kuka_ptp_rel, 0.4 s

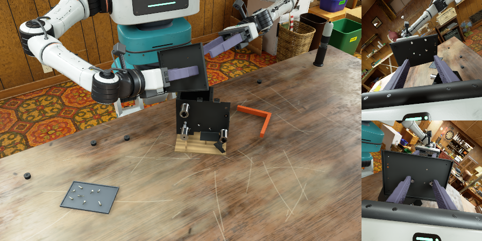R joints 90 37 -96 65 -10 82 -120, 489 -53 318, -36 90 -23, 79 43 43, 64. L joints 58 71 -65 130 134 -18 -82, 417 45 322, 31 -94 -14, -87 -22 -44, 70. Torso joints 342. Base. Camera 1245 -359 798, -73 28 -63, 37 93 -1

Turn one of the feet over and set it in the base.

R: PTP_REL {A1 7.47, A2 -3.43, A3 -4.54, A4 4.43, A5 -11.10, A6 -4.27, A7 4.31}
R: GRIP(53.7)
L: PTP_REL {A1 -2.54, A2 12.64, A3 7.16, A4 -2.07, A5 2.85, A6 -20.17, A7 -4.36}
L: GRIP(36.4)
SET_torso({t1 4.7})
